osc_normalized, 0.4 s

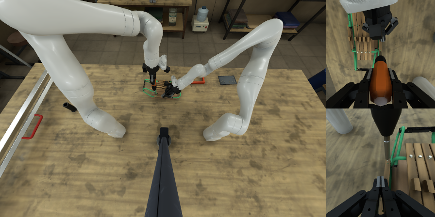R 337 8 69, -17 70 -69, 99 12 -12, 1. L 344 79 242, 0 4 -100, -100 0 0, 33. Camera -101 2 803, 41 1 -91, 3 -100 0

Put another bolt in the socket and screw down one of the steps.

[0.000, 0.000, 0.000, 0.000, 0.000, 0.000, 0.86, 0.003, -0.014, -0.047, 0.000, 0.000, 0.000, 0.46]
